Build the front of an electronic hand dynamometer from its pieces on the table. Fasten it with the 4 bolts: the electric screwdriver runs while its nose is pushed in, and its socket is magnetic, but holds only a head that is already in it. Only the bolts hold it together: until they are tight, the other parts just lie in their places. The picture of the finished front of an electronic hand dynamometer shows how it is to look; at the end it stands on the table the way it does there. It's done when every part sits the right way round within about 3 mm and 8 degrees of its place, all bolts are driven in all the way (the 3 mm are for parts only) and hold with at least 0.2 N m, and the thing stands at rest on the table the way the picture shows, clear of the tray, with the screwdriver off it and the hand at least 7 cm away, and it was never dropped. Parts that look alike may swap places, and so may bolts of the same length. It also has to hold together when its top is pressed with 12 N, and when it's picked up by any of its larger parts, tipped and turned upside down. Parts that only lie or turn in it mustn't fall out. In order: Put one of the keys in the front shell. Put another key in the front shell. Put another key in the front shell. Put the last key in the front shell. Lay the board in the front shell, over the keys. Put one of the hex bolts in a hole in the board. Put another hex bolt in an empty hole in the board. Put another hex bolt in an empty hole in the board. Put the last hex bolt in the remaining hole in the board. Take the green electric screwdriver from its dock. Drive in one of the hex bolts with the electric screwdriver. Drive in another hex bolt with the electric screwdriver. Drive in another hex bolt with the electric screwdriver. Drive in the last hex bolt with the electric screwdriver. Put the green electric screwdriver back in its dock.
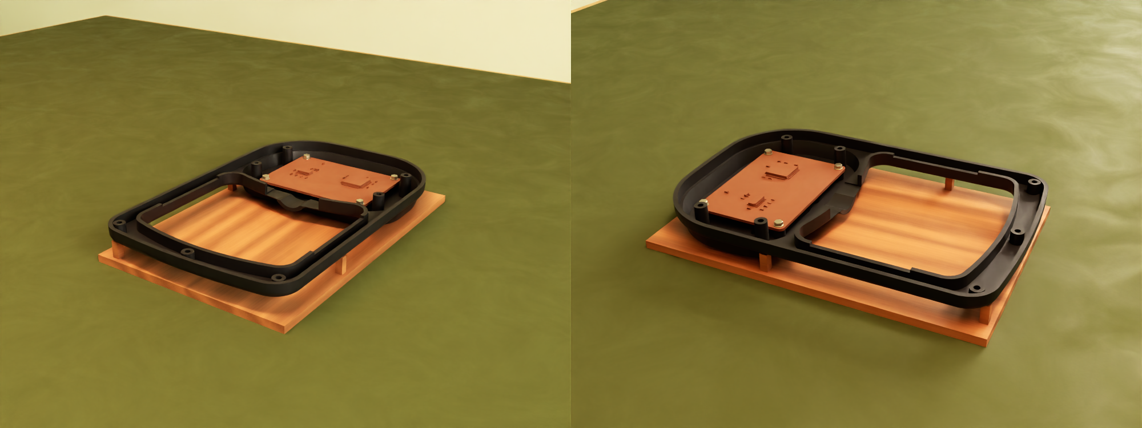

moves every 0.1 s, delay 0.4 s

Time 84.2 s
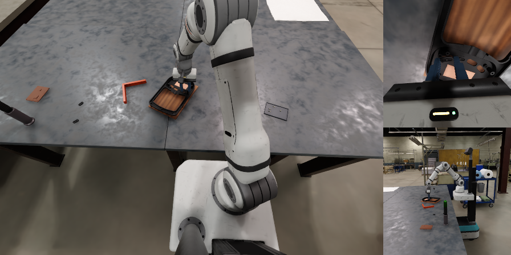C562 R494659394501600500400501506028e517537330

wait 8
R500502500
R501503500
R501503500
hold
R499501500
R499501500
R500501500
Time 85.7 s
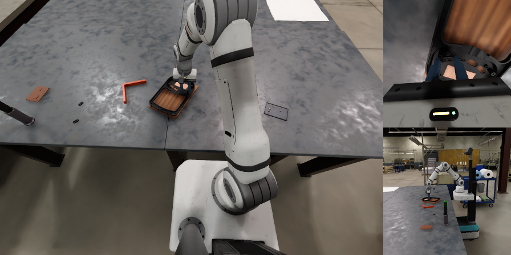C562 R494660394501600500400501506028e517537330

hold
hold
R500500500
hold
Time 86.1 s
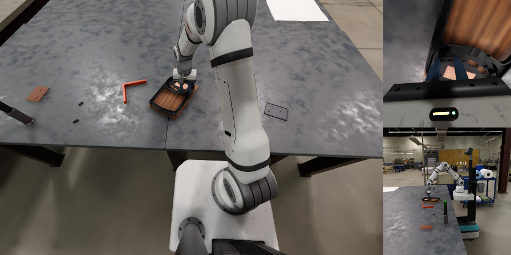C562 R494661394501600500400501506028e516538331

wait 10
R500500500500500500515
R500500500500500500504
hold
R500500500500500500496
R500500500500500500496
hold
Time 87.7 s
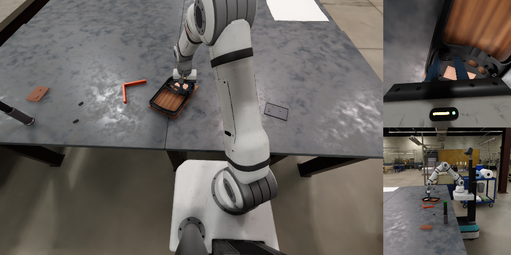C562 R494661394501600500400501506039e517538331

hold
hold
hold
hold
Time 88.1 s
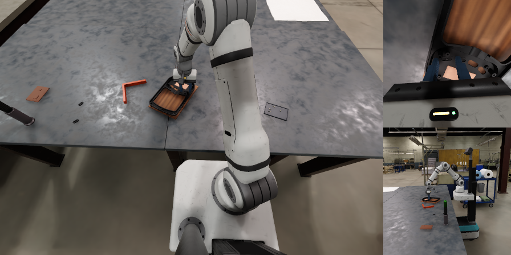C562 R494661394501600500400501506031e516538331

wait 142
R500497499
R500493499
R500485499
R500475500
R500464499500498500500
R500455498500496500500
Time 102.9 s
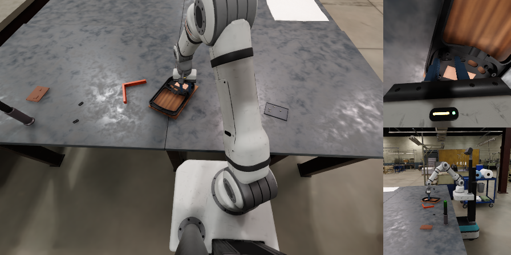C562 R494660394501600500400501506031e517537330

R500450495500494500500
R500448493500492500500
R501448490499491500500
R501448486499491500500
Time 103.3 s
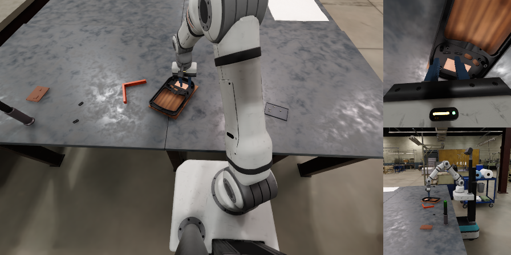C562 R494646394500600500400500503031e519531323

R500451479500491500500
R500455472500491500500
R502461465500491500500
R503468460500491500500
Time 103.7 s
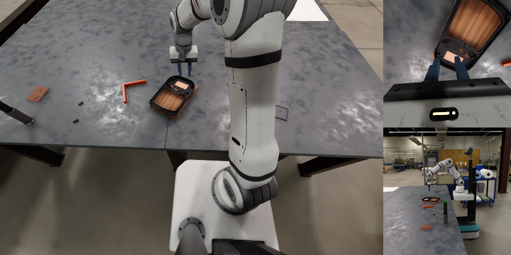C562 R494624389500600500400500491031e523523312

R503473458499492500500
R501477461499494500500
R501481467499496500500
R501485473500497500500
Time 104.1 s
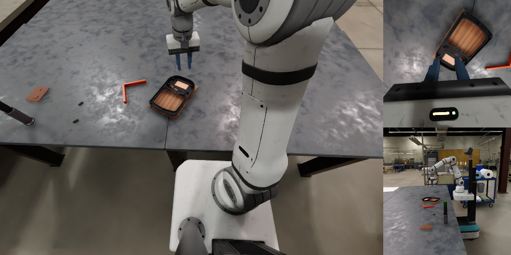C562 R494608376500600501402500478031e528515295

R502489479
R502493487
R501496493
hold
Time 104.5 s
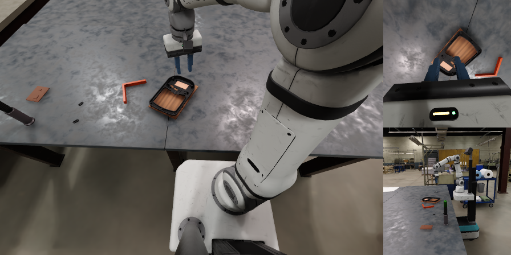C562 R495599361500600501404500471031e533511281

hold
hold
hold
hold
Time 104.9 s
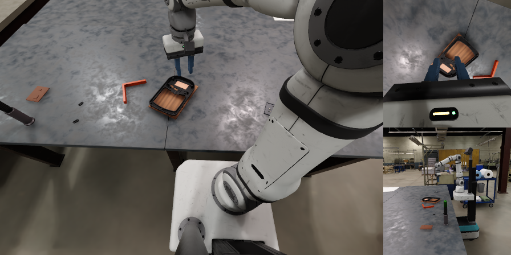C562 R495597357500600500404500471031e535511277

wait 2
B500500499
R501500500 B498500495
R504500501500501500500 B496500488
R509499502500503500500 B494500477
R514500505500504500500 B491500467
R517500507500504500500 B488500456
R518500506500504500500 B486500446
